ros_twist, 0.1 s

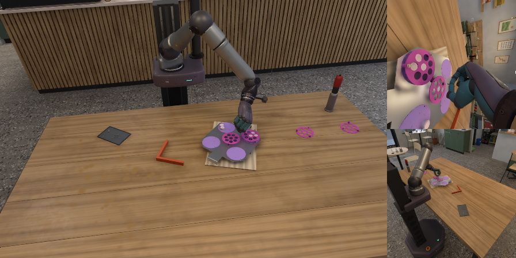R 504 273 83, 6 -57 -82, 99 11 0, 0, tips 18 39 106, 19 51 108, 6 43 72, -10 41 64, -21 39 58. Base. Camera 1452 13 877, -78 5 -62, 10 99 -4

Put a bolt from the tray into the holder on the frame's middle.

twist: {linear: {x: 0.001, y: 0.005, z: -0.007}, angular: {x: -0.19, y: 0.00, z: 0.00}}
gripper: {position: 0.000}
thumb: {thumb_x: 0.000, thumb_y: 0.000, thumb_z: 0.000}
index: {index_x: 0.000, index_y: 0.000, index_z: 0.000}
middle: {middle_x: 0.000, middle_y: 0.000, middle_z: 0.000}
ring: {ring_x: 0.000, ring_y: 0.000, ring_z: 0.000}
little: {little_x: 0.000, little_y: 0.000, little_z: 0.000}
cmd_vel: {linear: {x: 0.000, y: 0.000}, angular: {z: 0.00}}
